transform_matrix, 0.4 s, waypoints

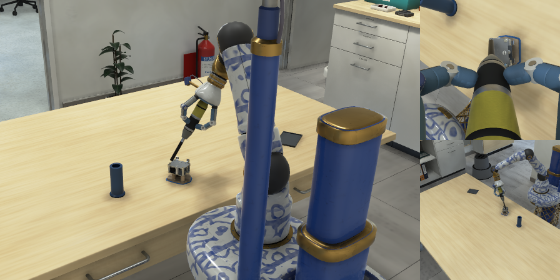R 516 -107 183, 10 51 -85, -12 -84 -52, 29, tips 0 -22 132, 23 10 132, -17 11 132. Base. Camera -744 821 884, 70 -56 -43, -61 -79 3
matrix: 0.988 -0.117 0.101 0.516 -0.152 -0.845 0.513 -0.107 0.025 -0.522 -0.853 0.183; gripper: 0.029; thumb: 0.000 -0.022 0.132; index: 0.023 0.010 0.132; middle: -0.017 0.011 0.132
base: 0.000 0.000 0.000

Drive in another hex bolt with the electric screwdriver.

matrix: 0.987 -0.116 0.114 0.513 -0.161 -0.796 0.583 -0.115 0.023 -0.594 -0.804 0.175; gripper: 0.014; thumb: 0.000 -0.006 0.121; index: 0.004 -0.002 0.119; middle: 0.001 -0.001 0.117
